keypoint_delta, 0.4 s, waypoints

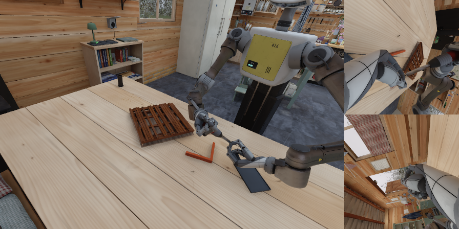R 184 294 420, 45 -70 -56, -45 36 -82, 0, tips 25 84 119, 25 83 97, 6 39 68, -12 34 64. L 305 470 489, -42 -22 88, 60 -80 8, 0, tips 19 -45 122, 20 -56 123, 7 -47 71, -11 -45 63. Base. Camera 605, 5 57 82, 100 -9 0

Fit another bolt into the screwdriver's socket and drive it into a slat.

R499500500503498504498501496t503513489i500494498m500502497r500503497 L509505502498502500498502500t499497498i500501500m500500503r500501502 B500500500
